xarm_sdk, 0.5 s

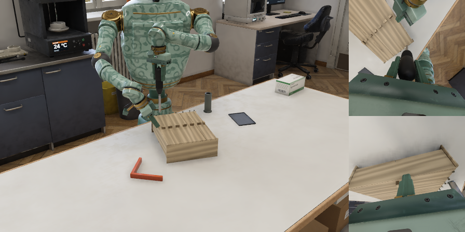R 568 -75 101, -4 51 -86, -100 -9 0, 0. L 448 -43 288, 0 0 -100, -70 -71 0, 35. Base. Camera 2092 -255 834, -90 16 -41, 17 99 0
right.set_servo_cartesian([567.9, -74.8, 100.6, -179.7, 30.5, -84.6])
right.set_gripper_position(0)
left.set_servo_cartesian([447.5, -42.8, 287.9, 180.0, -0.1, -44.5])
left.set_gripper_position(273)
base.move(0.0, 0.0, 0.0)

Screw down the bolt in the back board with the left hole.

right.set_servo_cartesian([567.3, -74.2, 96.3, -179.8, 30.2, -84.6])
right.set_gripper_position(4)
left.set_servo_cartesian([448.8, -36.4, 290.8, 179.9, -0.1, -43.4])
left.set_gripper_position(2)
